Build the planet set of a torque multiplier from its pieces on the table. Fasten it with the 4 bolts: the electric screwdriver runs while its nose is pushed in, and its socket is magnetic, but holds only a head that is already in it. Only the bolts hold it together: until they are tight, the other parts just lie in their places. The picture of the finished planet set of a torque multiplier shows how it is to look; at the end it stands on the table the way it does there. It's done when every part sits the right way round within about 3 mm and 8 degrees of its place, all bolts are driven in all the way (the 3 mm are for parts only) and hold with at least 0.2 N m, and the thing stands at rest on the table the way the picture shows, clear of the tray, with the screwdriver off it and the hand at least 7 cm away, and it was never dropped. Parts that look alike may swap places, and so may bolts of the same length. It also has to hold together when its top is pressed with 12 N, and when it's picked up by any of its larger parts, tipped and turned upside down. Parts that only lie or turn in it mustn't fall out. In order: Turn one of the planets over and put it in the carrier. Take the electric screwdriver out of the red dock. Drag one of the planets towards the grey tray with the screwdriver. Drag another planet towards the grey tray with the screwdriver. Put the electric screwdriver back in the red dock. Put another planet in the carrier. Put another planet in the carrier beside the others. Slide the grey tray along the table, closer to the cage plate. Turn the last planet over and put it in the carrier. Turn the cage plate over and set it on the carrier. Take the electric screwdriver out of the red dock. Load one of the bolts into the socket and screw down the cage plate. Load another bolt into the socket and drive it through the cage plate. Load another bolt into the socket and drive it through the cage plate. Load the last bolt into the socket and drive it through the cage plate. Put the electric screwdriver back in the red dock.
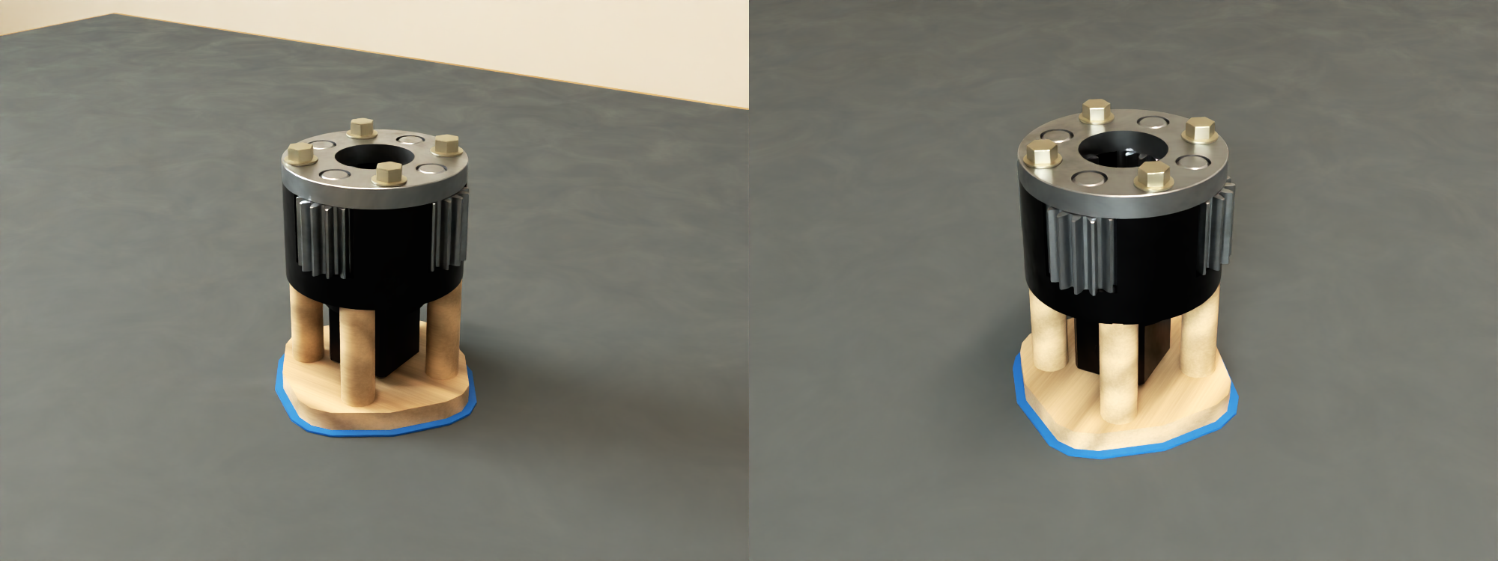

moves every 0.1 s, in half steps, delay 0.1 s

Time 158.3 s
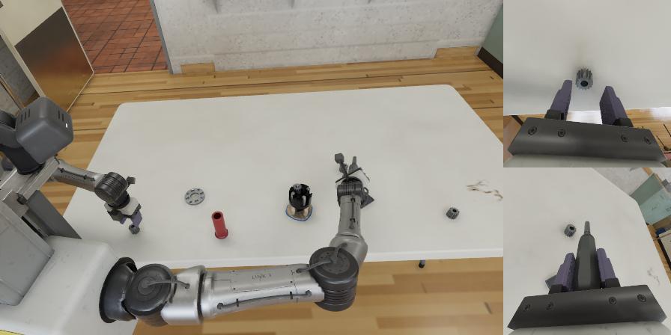C546 R580702427532543584579439501032e534660317 L380719400500600501597500475046e302670422

R554496452511528527500
R566494441515542539500
R572494440520550545500
R570496443523552545500
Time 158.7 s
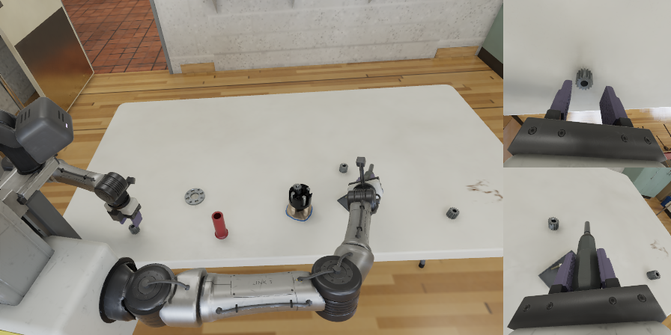C546 R592701417543545578588461474032e534660311 L380719400500600501597500474046e302670422

R565496450527552542500
R560496454531552540500
R557496454534554540500
R557498452535554538500
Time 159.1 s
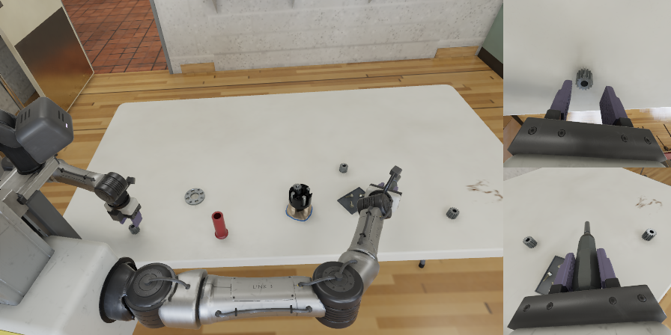C546 R606701405560545566573502432032e534661309 L380719400500600501597500475046e302670422

R559498448537552535500
R560496444540552534500
R562496441542554531500
R565498443541554528500
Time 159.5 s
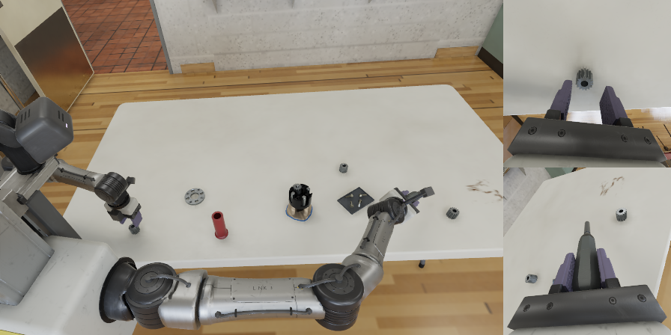C546 R619701393572545552537539416032e534662309 L380719400500600501597500475046e302670422

R571500442542550524500
R573502443540544520500
R560510451530532513500
R541516465520520506500
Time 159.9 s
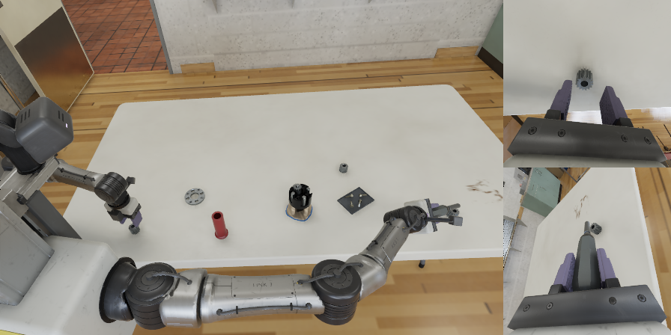C546 R632702383579544542508561421032e534664313 L380719400500600501597500475046e302670422

R520512482
R506504495
R502498501500500500500
hold
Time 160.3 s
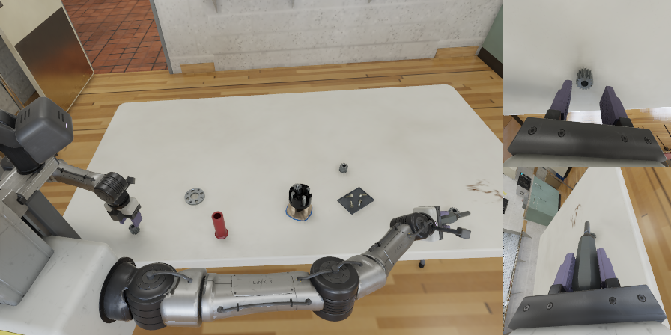C546 R634704381580543541504564423032e534665314 L380719400500600501597500475046e302670422

hold
R502498501
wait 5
R503504499
R503522495e500502510
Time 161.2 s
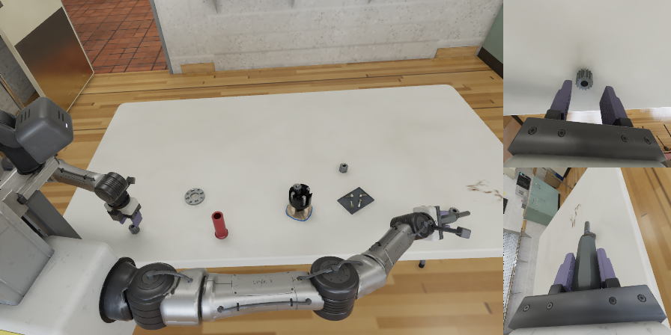C546 R634705381580543541504564423032e534665315 L380719400500600501597500475046e302670422

R503536492
R502534494
R502524497
R503508499
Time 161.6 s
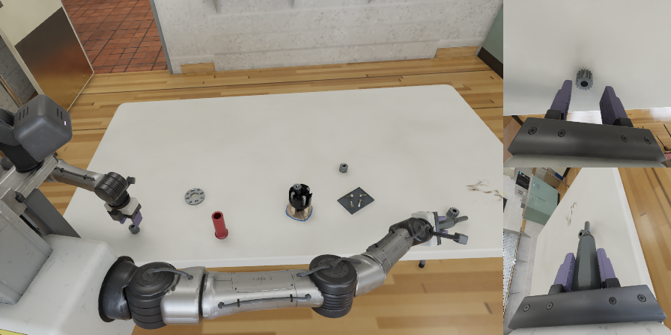C546 R634711380580543541504564423032e534667317 L380719400500600501597500475046e302669421

R503500502
R499496509
R494496515
R494496520
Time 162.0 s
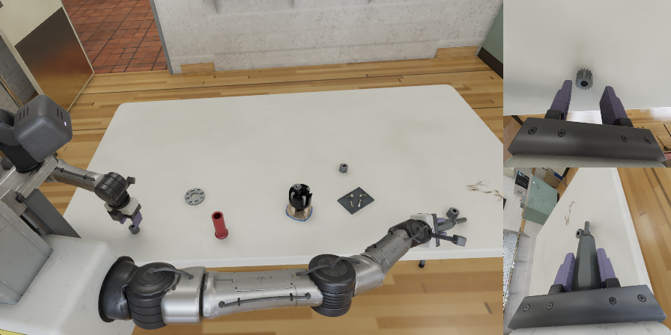C546 R634712381580543541504564423032e534667318 L380719400500600501597500475046e302669421

R493496522501498498500
R493498524501494498500
R491500530501486498500
R486498539500484500500
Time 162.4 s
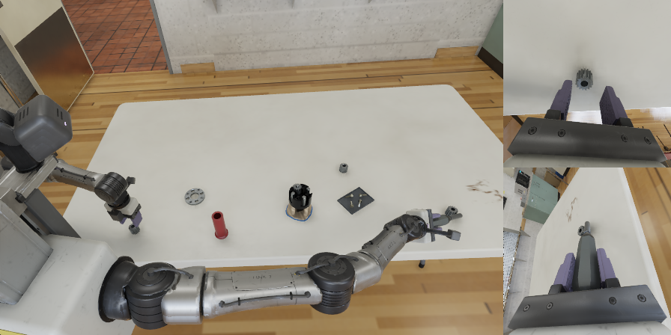C546 R632712386580543543506564423032e533668320 L380719400500600501597500474046e302669421

R481496545502482501500
R479494553503480499500
R476496554501478498500
R473498554500478500500
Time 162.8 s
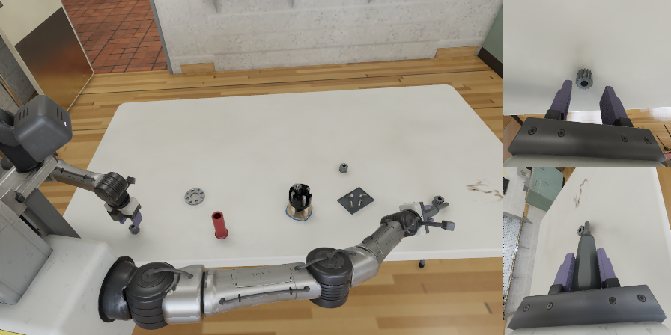C546 R627712395573543554517564425032e533667323 L380719400500600501597500475046e302669421

R474498550500480500500e498484528
R477498540501482498500
R480500533501486498500
R481500528500486500500
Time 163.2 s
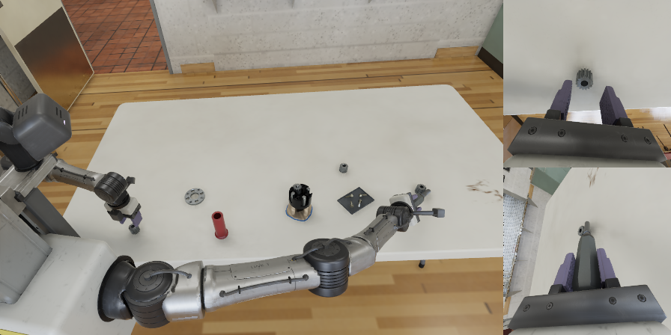C546 R622712405565543563527564428032e533666327 L380720400500600501597500474046e302670422

R474494535502482501500e498518499 Le502494501
R462496542502476501500
R457496546501476498500
R453500548499476497500
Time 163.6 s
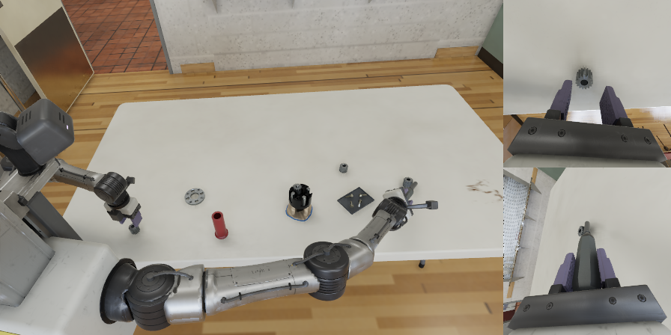C546 R615712412556543571536564432032e532670326 L380719400500600501597500475046e302670422

R455496542501478498500
R457498538503480499500
R455498537503482499500
R455496535500486500500
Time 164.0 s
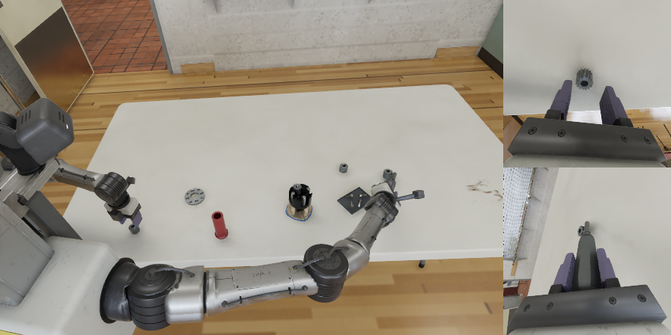C546 R605712421544543579546564439032e532673326 L380719400500600501597500475046e302670422

R453496533500490500500
R454498532
R457498529
R463496523502498501500
